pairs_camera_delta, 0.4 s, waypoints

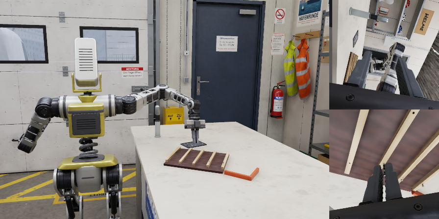R 175 180 1486, 3 99 -14, 96 1 29, 6. L -566 13 1807, 98 -3 20, 0 -98 -17, 40. Base. Camera 1301, 0 -98 -17

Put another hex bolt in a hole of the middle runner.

R: position x=-8 y=+25 z=-54 rotation rx=-14.7 ry=+4.3 rz=-5.4 grip=-6 | L: position x=+0 y=+0 z=+0 rotation rx=-0.1 ry=+0.0 rz=+0.0 | base forward=+1 left=+0 turn_left=+0.0
